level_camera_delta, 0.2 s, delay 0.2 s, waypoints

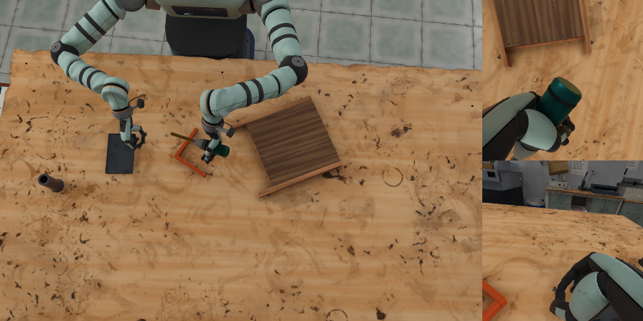R -321 1380 418, 56 81 -18, -45 11 -89, 0, tips 15 33 90, 16 44 91, 5 36 58. L -100 1253 326, -43 40 -81, -29 -91 -30, 0, tips 15 -44 99, 20 -44 104, 4 -34 99. Base. Camera 1466, 1 97 25, 100 -1 0

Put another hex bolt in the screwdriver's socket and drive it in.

R487488508496496488500t500500500i500499500m500500500 L461556481499500500500t510485491i496519490m500501500 B500500500
